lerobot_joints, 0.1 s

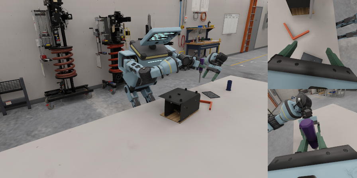R joints 111 10 -68 85 -90 42 -12, 557 174 309, 16 91 -38, 98 -18 0, 29. L joints 99 49 -51 80 -74 100 -71, 553 285 186, -13 -55 -83, -97 22 0, 100. Torso joints 362. Base. Camera 1378 -1003 624, -80 50 -35, 54 84 -4
{"right_j1.pos": 111.0, "right_j2.pos": 10.1, "right_j3.pos": -67.7, "right_j4.pos": 85.5, "right_j5.pos": -90.0, "right_j6.pos": 42.4, "right_j7.pos": -11.6, "right_grip.pos": 26, "left_j1.pos": 99.0, "left_j2.pos": 49.1, "left_j3.pos": -50.7, "left_j4.pos": 80.2, "left_j5.pos": -74.3, "left_j6.pos": 100.4, "left_j7.pos": -70.5, "left_grip.pos": 91, "t1.pos": 361.8, "forward.pos": 0.0, "left.pos": 0.0, "turn_left.pos": 0.0}

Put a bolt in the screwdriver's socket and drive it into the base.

{"right_j1.pos": 111.1, "right_j2.pos": 10.1, "right_j3.pos": -67.7, "right_j4.pos": 85.6, "right_j5.pos": -90.1, "right_j6.pos": 42.4, "right_j7.pos": -11.4, "right_grip.pos": 0, "left_j1.pos": 99.7, "left_j2.pos": 51.7, "left_j3.pos": -55.5, "left_j4.pos": 87.4, "left_j5.pos": -85.5, "left_j6.pos": 100.5, "left_j7.pos": -68.6, "left_grip.pos": 91, "t1.pos": 361.8, "forward.pos": 0.1, "left.pos": 0.2, "turn_left.pos": 0.0}
